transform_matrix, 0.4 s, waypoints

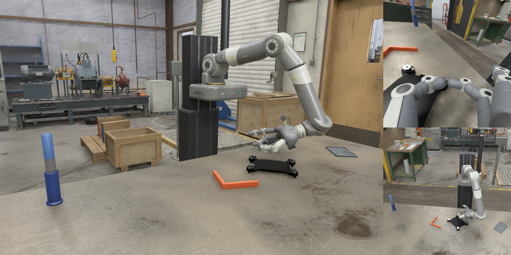R 479 -62 68, -49 -79 -37, -86 50 8, 2, tips 0 -14 157, 30 106 171, 0 11 160, -30 106 170. Base. Camera 1328 -952 426, -83 52 -22, 53 85 0
matrix: -0.125 -0.864 -0.487 0.479 -0.359 0.497 -0.790 -0.062 0.925 0.076 -0.373 0.068; gripper: 0.002; thumb: 0.000 -0.014 0.157; index: 0.030 0.106 0.171; middle: 0.000 0.011 0.160; ring: -0.030 0.106 0.170
base: 0.000 0.000 0.000

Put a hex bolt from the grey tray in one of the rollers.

matrix: -0.028 -0.951 -0.307 0.475 -0.311 0.301 -0.902 -0.089 0.950 0.071 -0.304 0.062; gripper: 0.000; thumb: 0.000 -0.012 0.156; middle: 0.000 0.008 0.158
